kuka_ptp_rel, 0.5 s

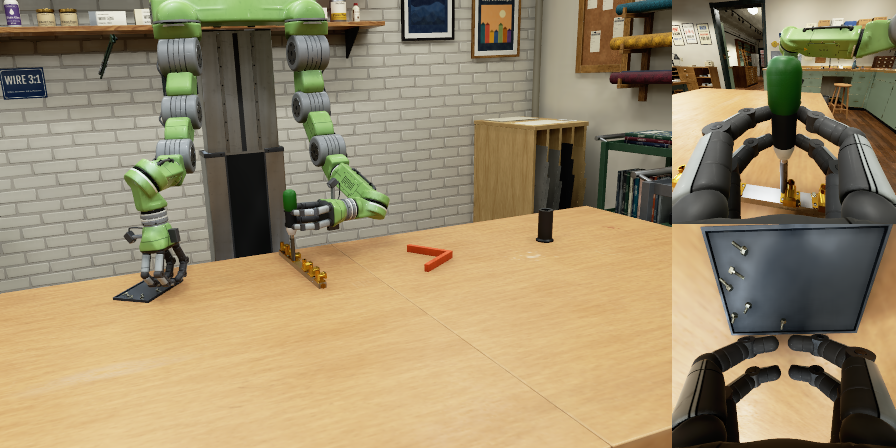R joints 19 20 18 57 43 -113 -123, 566 -338 782, 7 8 -99, -79 62 0, 8, tips 18 -12 130, 18 12 131, -18 12 130, -18 -12 130. L joints 5 0 28 45 125 -104 14, 513 -12 889, 17 -98 1, -98 -17 -2, 22, tips 19 19 146, 18 -19 145, -18 -19 145, -18 19 146. Torso joints 727. Base. Camera 1921 -415 1242, -91 34 -25, 36 93 -5

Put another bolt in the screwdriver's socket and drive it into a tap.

R: PTP_REL {A1 0.02, A2 -0.16, A3 0.10, A4 0.16, A5 0.06, A6 -0.09, A7 0.04}
R: GRIP(8.5)
L: PTP_REL {A1 -0.03, A2 0.96, A3 1.10, A4 -0.82, A5 -1.11, A6 0.62, A7 5.89}
L: GRIP(7.0)
L: SET_thumb({thumb_x 0.5, thumb_y -0.9, thumb_z -1.0})
L: SET_index({index_x 0.0, index_y -0.2, index_z 1.1})
